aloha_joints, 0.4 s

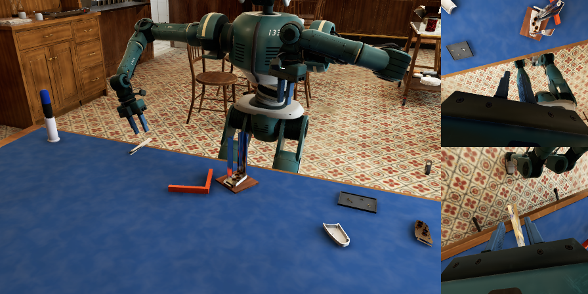R joints 63 93 -95 104 -72 59 -3, 291 -427 52, -5 36 -93, -4 93 36, 41. L joints 91 51 -72 132 -76 103 61, 312 167 283, -1 -1 -100, -38 -93 1, 20. Torso joints 393. Base. Camera 1423 457 670, -81 -37 -44, -42 91 1
[1.588, 0.884, -1.259, 2.311, -1.329, 1.790, 1.073, 0.18, 1.097, 1.630, -1.663, 1.822, -1.253, 1.024, -0.057, 0.37, 0.393, 0.000, 0.000, 0.000]

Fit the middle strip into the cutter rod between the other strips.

[1.588, 0.884, -1.259, 2.311, -1.329, 1.791, 1.073, 0.18, 1.082, 1.666, -1.686, 1.801, -1.154, 0.986, -0.171, 0.37, 0.393, 0.000, 0.000, 0.000]
